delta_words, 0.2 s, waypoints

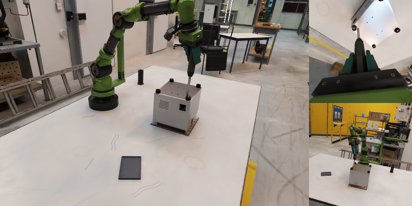R 173 210 843, 30 94 17, -49 0 87, 33. Camera 563, 2 45 90, 100 -5 0

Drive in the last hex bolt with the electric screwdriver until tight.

R up 14 near 2 tipaway 0 close 33
